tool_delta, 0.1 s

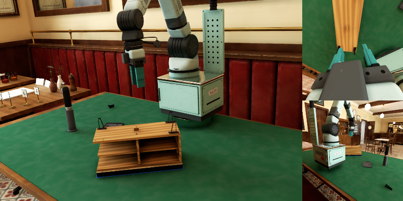R -67 262 1078, 4 100 -4, -32 5 94, 56. Camera 573, -2 30 95, 100 8 0

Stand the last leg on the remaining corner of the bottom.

R528542483502500484500
